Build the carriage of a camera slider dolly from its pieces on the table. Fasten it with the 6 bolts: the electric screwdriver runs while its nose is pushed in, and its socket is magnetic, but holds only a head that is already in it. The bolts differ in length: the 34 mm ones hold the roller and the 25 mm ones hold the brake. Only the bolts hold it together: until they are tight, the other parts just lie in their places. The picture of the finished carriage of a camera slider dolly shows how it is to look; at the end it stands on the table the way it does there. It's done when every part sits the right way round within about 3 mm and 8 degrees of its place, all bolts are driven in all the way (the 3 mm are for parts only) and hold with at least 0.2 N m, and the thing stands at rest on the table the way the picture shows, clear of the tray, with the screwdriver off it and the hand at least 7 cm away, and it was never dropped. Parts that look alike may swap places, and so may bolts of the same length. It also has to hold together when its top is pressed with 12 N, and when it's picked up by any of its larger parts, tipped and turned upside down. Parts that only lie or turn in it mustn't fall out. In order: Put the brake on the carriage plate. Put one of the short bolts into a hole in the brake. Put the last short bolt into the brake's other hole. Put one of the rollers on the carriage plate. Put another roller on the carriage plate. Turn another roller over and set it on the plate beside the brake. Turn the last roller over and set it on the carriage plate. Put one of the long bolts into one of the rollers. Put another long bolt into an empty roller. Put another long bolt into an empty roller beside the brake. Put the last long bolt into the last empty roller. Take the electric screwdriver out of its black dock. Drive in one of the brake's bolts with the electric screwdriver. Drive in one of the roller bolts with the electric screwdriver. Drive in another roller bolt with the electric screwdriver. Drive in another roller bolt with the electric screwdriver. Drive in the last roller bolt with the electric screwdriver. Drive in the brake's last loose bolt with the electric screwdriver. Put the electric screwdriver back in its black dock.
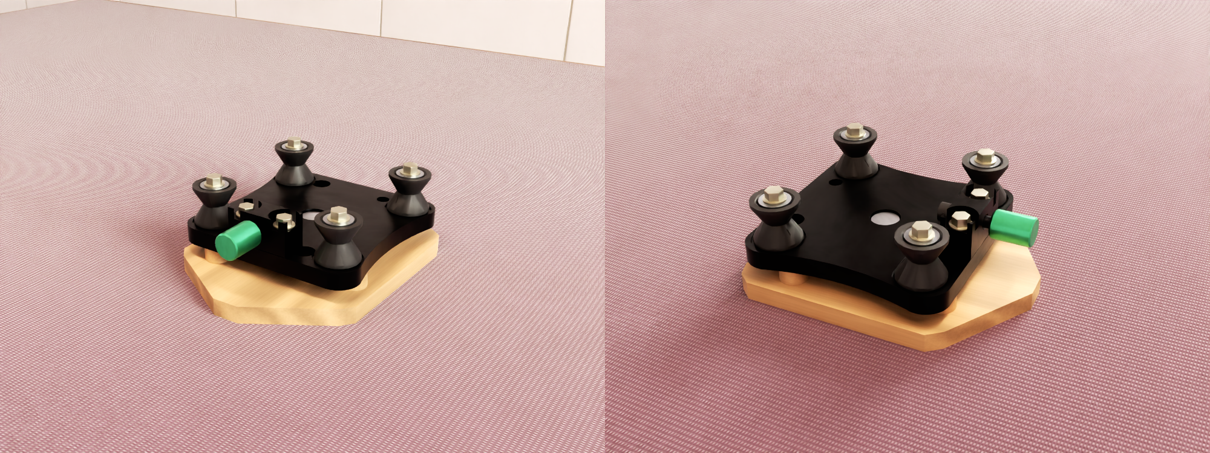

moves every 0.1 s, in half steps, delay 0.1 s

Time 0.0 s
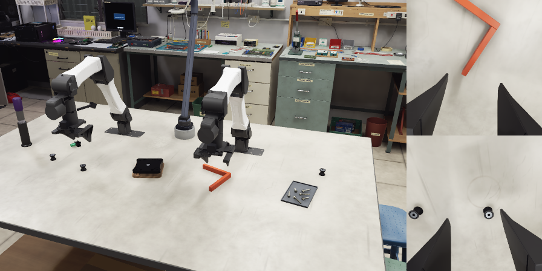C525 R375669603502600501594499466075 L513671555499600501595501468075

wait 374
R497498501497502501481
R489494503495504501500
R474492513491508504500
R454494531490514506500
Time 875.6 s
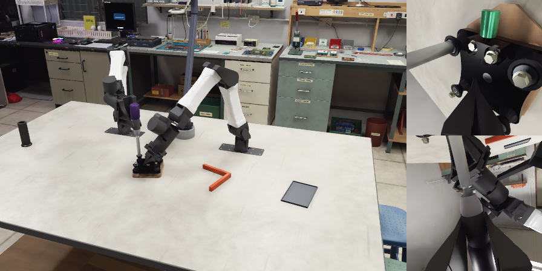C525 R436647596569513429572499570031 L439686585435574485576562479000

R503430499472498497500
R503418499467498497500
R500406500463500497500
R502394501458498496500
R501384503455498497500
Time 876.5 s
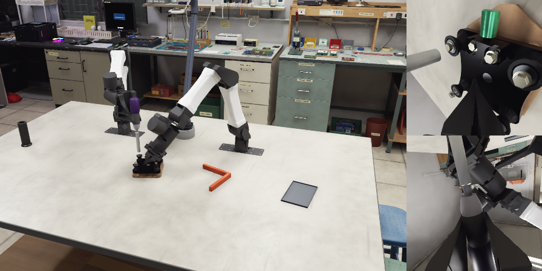C525 R436640597569507428571505570031 L439686585435574485576562479000

hold
hold
hold
R502422497
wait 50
R499422490472502497500
R494420478475510495500
R488420461479520492500
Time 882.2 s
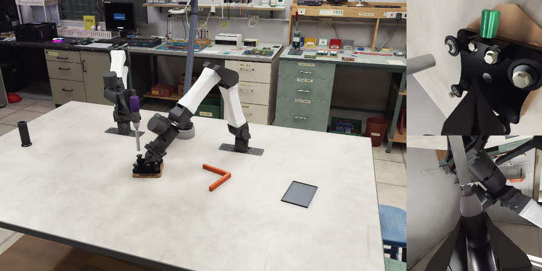C525 R436639597570505428571506570031 L439686585435574485576562479000

R482424440486530492500
R484426421492536490500
R491432402497538489500
R499438395499536490500
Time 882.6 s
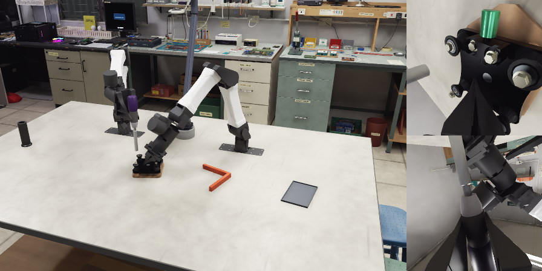C525 R434638593563505423577504564031 L439686585435574485576562479000

R510444397499530490500
R514444409492524490500
R515442428484516491500
R511438446
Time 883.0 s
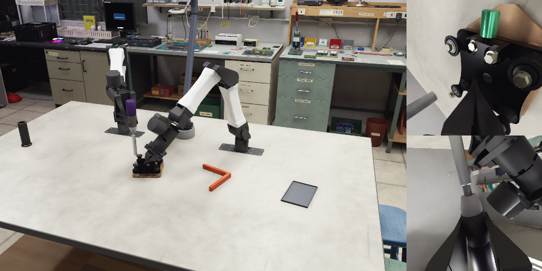C525 R436638580553511416585499553031 L439686585435574485576562479000

R507432460
R505420468472504493500
hold
hold
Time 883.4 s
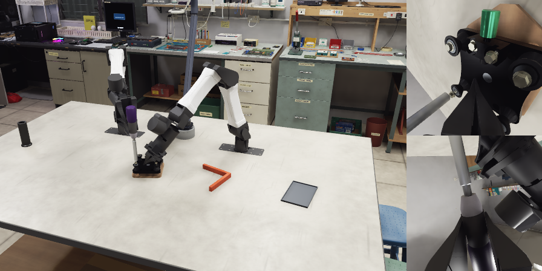C525 R436642576549515414587497549031 L439686585435574485576562479000

hold
hold
hold
hold
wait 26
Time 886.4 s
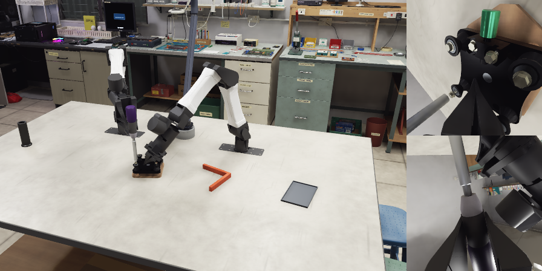C525 R436641575549514414587497549031 L439686585435574485576562479000

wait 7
R505414480470504492500
R497420482473510495500
R493426484474516496500
R501426487
R509426489
R511426493
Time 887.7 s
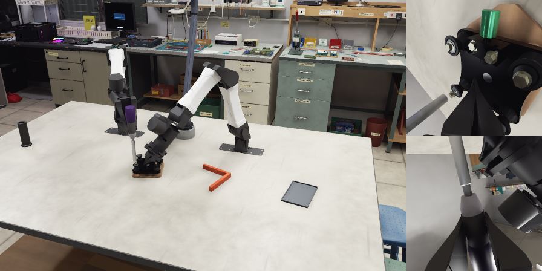C525 R435641575546514412589498546031 L439686585435574485576562479000

hold
hold
hold
hold
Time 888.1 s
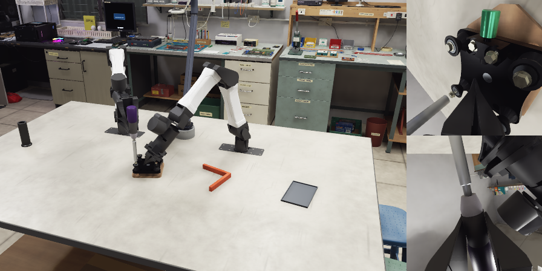C525 R436641575543514411590499544031 L439686585435574485576562479000

hold
hold
hold
hold
hold
hold
hold
hold
hold
hold
hold
hold
hold
hold
hold
hold
hold
hold
hold
hold
hold
hold
hold
hold
hold
hold
hold
hold
hold
hold
hold
hold
R504424493
R504424493476500490500
hold
R505426491
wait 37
R504432489476500493500
R504442486480500495500
R505452484481500496500
R507458481
R506476482489500498500
R504504486498500499500
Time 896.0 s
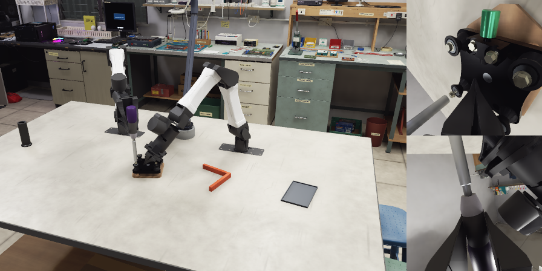C525 R436641575543514411590498543031 L439686585435574485576562479000

R502512489502500501500
hold
R501506494
R500504496
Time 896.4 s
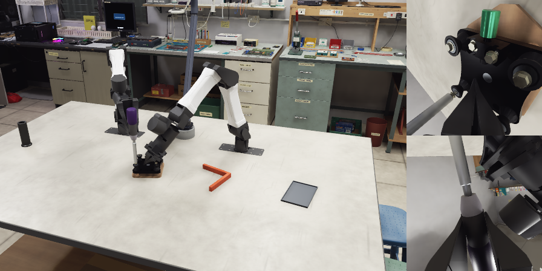C525 R436643574543516411590498543031 L439686585435574485576562479000

R500502496
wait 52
R500476496492500498500
R500428496477500496500
R499402497469500493500
R499396497467500492500
R499396497
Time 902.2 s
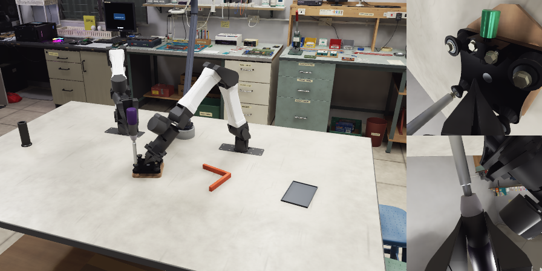C525 R436643574543515411590498543031 L439686585435574485576562479000

hold
R501400498
hold
hold
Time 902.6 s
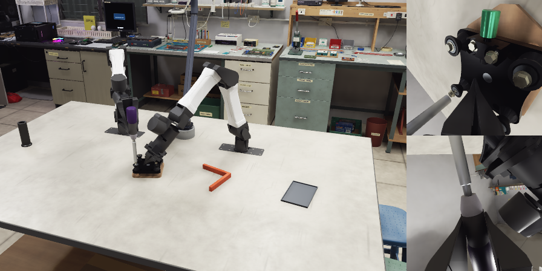C525 R436642574543514411590499543031 L439686585435574485576562479000

hold
hold
hold
hold
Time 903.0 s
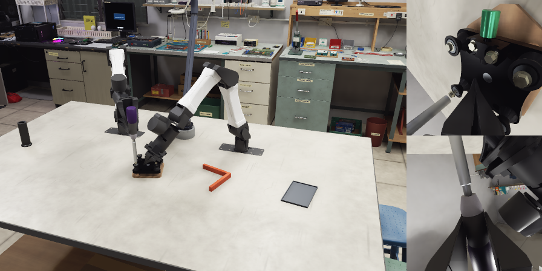C525 R436641574543514411590499543031 L439686585435574485576562479000

hold
hold
hold
hold
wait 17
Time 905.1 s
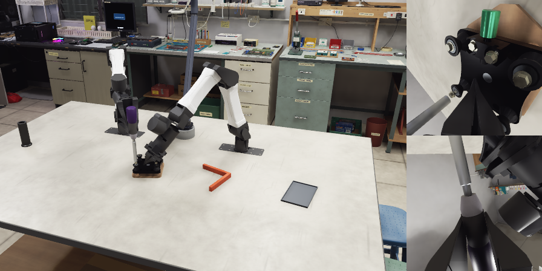C525 R436641574543514411590499543031 L439686585435574485576562479000

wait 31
R500410496472498493500
R502418497474492494500
R500424496475490492500
R497424494
R492424490
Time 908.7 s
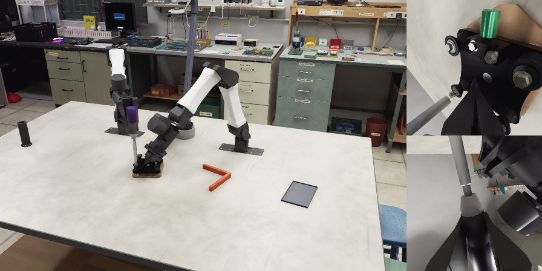C525 R436641574544514411590498544031 L439686585435574485576562479000

R494424490475494495500
hold
hold
hold
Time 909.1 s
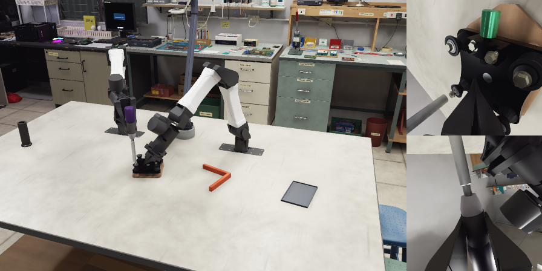C525 R434641574545514412589498546031 L439686585435574485576562479000

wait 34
R501424491475498495500
R503424490477500491500
hold
R505424491478500490500
hold
hold
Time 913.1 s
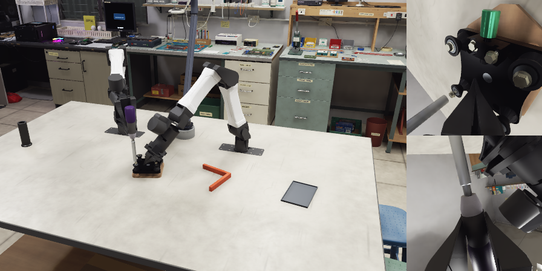C525 R435641574546514412589497546031 L439686585435574485576562479000

hold
hold
hold
hold
hold
hold
hold
hold
hold
hold
hold
hold
hold
hold
hold
hold
R503426490
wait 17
R503432488
R502442485480500495500
R502452480481500496500
R503458479483500497500
R504478481489500498500
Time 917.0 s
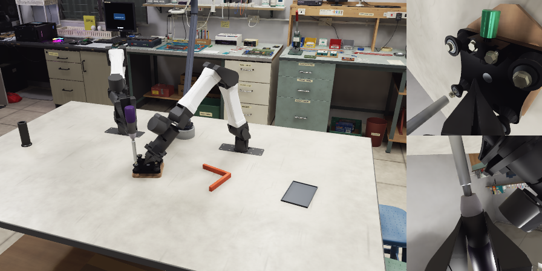C525 R435641574546514412589496546031 L439686585435574485576562479000

R504504486498500499500
R501510491502500501500
R500502493
hold
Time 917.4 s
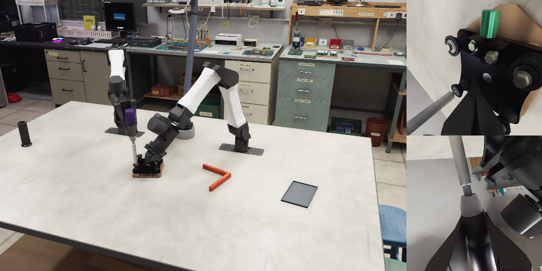C525 R435644574546516413589495546031 L439686585435574485576562479000

R500498496
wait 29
R499492495497500501500
R502466492488500497500
R504446489479500497500
R505464491487500499500
R502488497494500499500
R498488499493502500500
R496484502490504501500
R499482506486502501500
R502482508483502502500
R505482512482500503500
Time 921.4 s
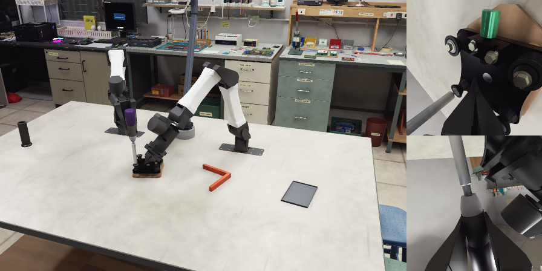C525 R435644574546515412589496546031 L439686585435574485576562479000

R505480515482500503500
R503484515
R501486514485500503500
R499488513
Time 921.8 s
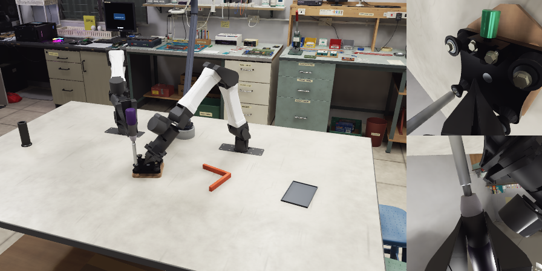C525 R436644575546512412589498546031 L439686585435574485576562479000

R500490512
R502490508490500501500
hold
R501490505
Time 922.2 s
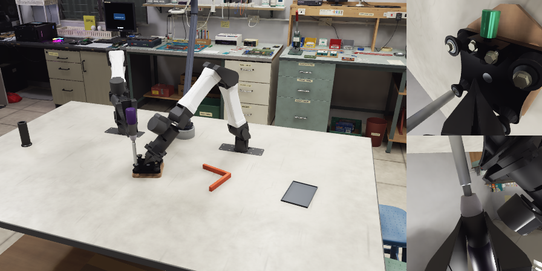C525 R435644576546510412589499546031 L439686585435574485576562479000

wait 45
R501498503496500502500
R500516500503500502500
R499542502514500504500
R497572510525500505500
R496602519535500507500
R494624526543500509500
R493636531549500511500
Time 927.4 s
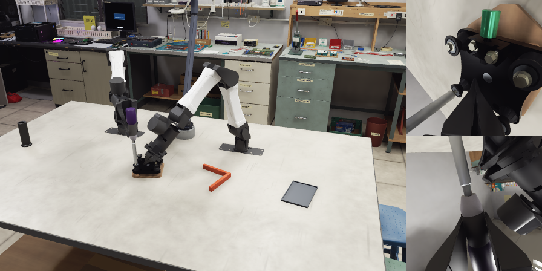C525 R435644576546510412589499546031 L439686585435574485576562479000

R494634534
R494634534
hold
R492632533549502511500
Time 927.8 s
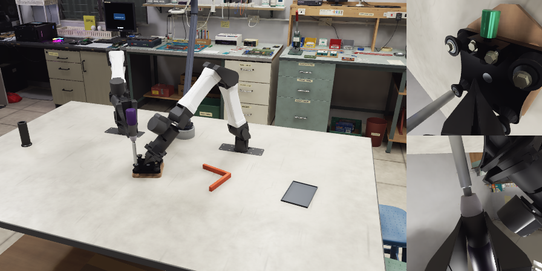C525 R435645576546512412589498546031 L439686585435574485576562479000

hold
hold
R491632534
hold
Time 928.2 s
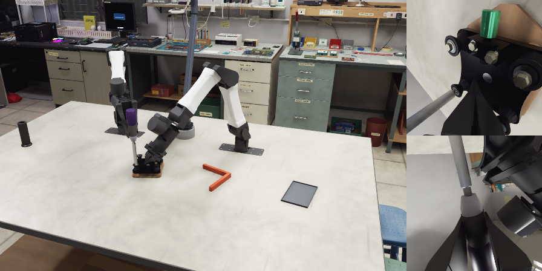C525 R436646576546512412589498546031 L439686585435574485576562479000

hold
R491632534
R491634534
hold
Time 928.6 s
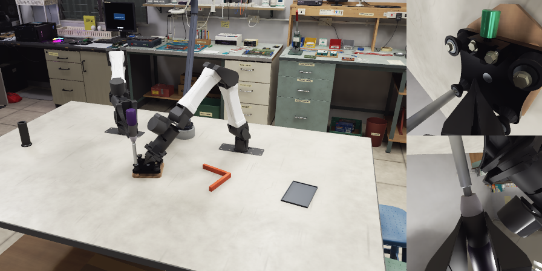C525 R436646576546512412589498546031 L439686585435574485576562479000

R491634534
hold
hold
hold
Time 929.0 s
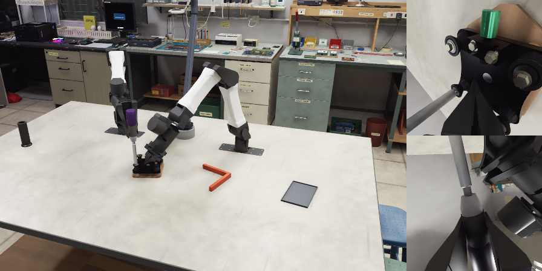C525 R436646576546512412589498546031 L439686585435574485576562479000

hold
hold
hold
hold
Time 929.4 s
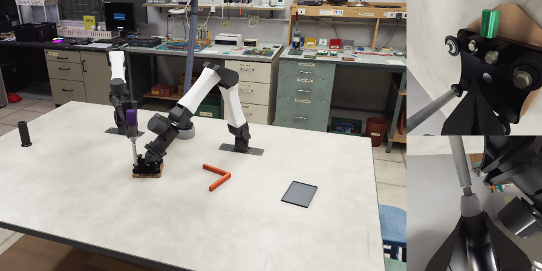C525 R436646576546512412589498546031 L439686585435574485576562479000

R491634534549502511500
hold
hold
hold
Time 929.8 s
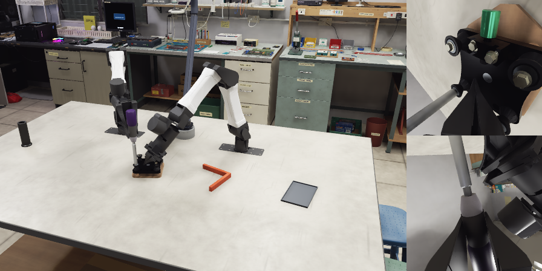C525 R436646576546512412589498546031 L439686585435574485576562479000

R491632534
hold
R490634533
hold
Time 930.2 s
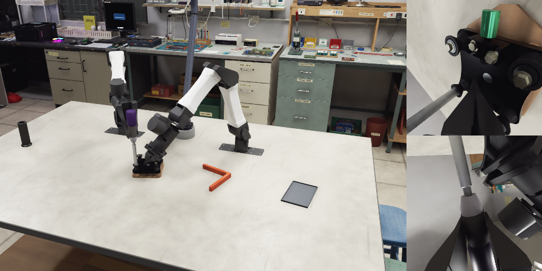C525 R436647576546513412589498546031 L439686585435574485576562479000

R490634536
hold
hold
hold
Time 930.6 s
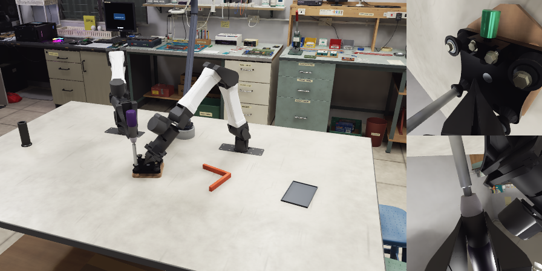C525 R436647576546513412589498546031 L439686585435574485576562479000

R490634536
R490634536549500511500
hold
R490634536
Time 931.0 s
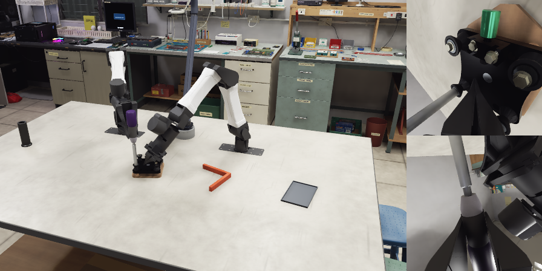C525 R435647576546513412589498546031 L439686585435574485576562479000

R492632537549502511500
R492634537
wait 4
R488636537
hold
hold
R490636536
hold
R490636536551502512500
hold
hold
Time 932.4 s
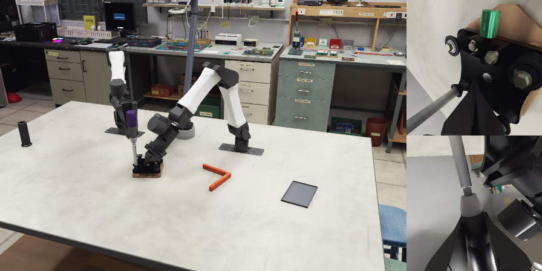C525 R436647576546513412589498546031 L439686585435574485576562479000

hold
hold
hold
hold
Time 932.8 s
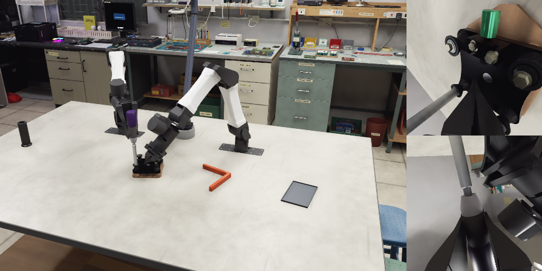C525 R436647576546513412589498546031 L439686585435574485576562479000

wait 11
R491596527537502508500
R495526513512500503500
R497468505492500498500
R500422500475500495500
R504398498466500494500
R504384500463498492500
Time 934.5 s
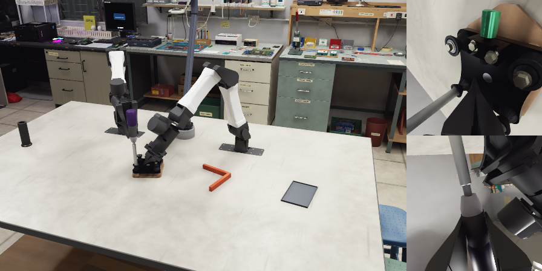C525 R435646576546512412589499546031 L439686585435574485576562479000

R504370500458500492500
R502358501454500491500
R502348504451500489500
R501342505449500488500
